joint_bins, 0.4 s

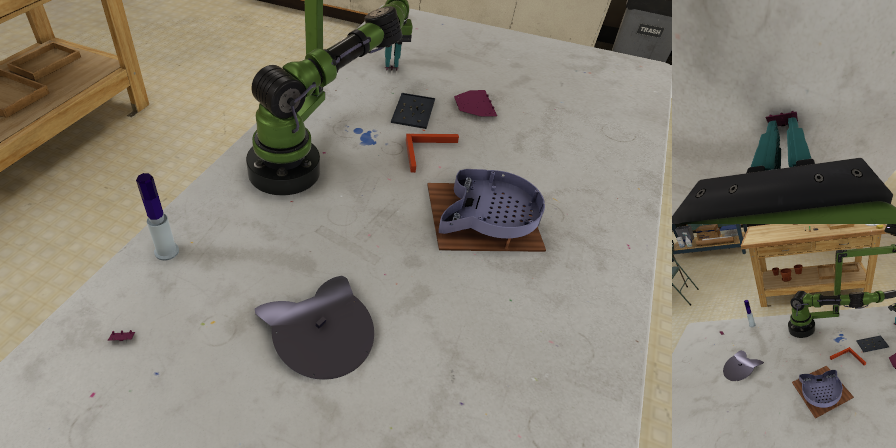R joints -63 80 72 49 -101 101 -39, 36 583 19, 1 -1 -100, -89 -45 0, 15. Camera 542 -841 811, -31 64 -70, 90 44 1

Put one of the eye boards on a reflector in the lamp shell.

127 128 128 126 128 128 127 0
